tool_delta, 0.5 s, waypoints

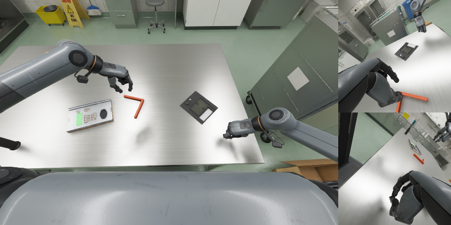R 312 617 217, 2 100 2, -99 2 13, 0, tips 17 36 108, 25 56 109, 6 45 63, -14 43 56. L -201 445 382, 3 100 -6, -91 0 -41, 11, tips 17 -27 124, 25 -66 125, 6 -44 75, -13 -40 66. Base. Head 0 60. Camera 650, 0 87 50, 100 0 0

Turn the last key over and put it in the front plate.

R492572470519452463500t501506497i500494497m500500500r500500500 L504490513505527471500t500500500i500500500m500500500r500500500 B500500500 E499500
